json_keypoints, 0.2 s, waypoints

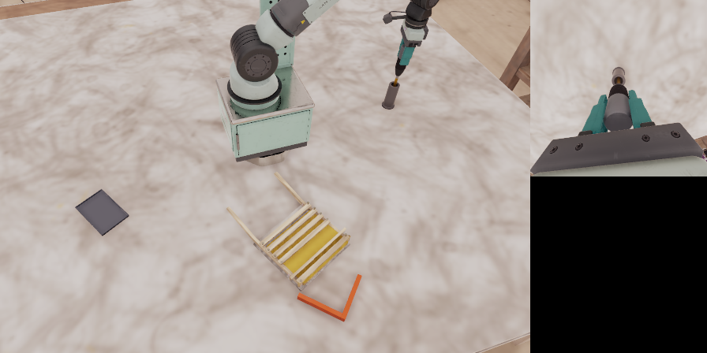R -60 521 215, 0 -1 -100, -94 34 0, 36. Camera 901 -280 1010, -59 19 -78, 30 95 0
{"arm": {"points": [-59.4, 522.7, 334.9, -33.3, 511.7, 215.0, -86.0, 530.5, 214.9]}}

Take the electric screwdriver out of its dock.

{"arm": {"points": [-60.4, 523.0, 373.9, -51.1, 518.0, 254.0, -70.2, 524.8, 253.9]}}
